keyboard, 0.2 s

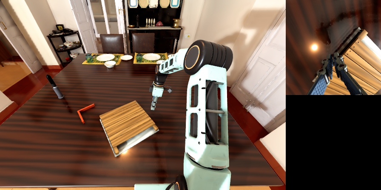R 73 591 551, -14 98 -13, -5 -13 -99, 6. Base. Camera 689, 0 66 76, 100 0 0

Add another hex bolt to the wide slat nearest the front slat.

> a37 r4 w14 i4 q3 j7 x6
